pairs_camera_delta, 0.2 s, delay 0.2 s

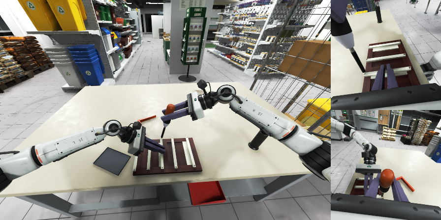R -3 23 507, -88 31 36, 10 -62 78, 36. L -16 197 551, 75 49 44, 6 61 -79, 8. Base. Head -4 38. Camera 532, 0 -79 -61

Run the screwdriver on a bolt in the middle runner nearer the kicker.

R: position x=+0 y=-1 z=+0 grip=-35 | L: position x=-2 y=+6 z=+3 rotation rx=-0.4 ry=-0.4 rz=+0.6 grip=+1 | base forward=+0 left=+0 turn_left=+0.0
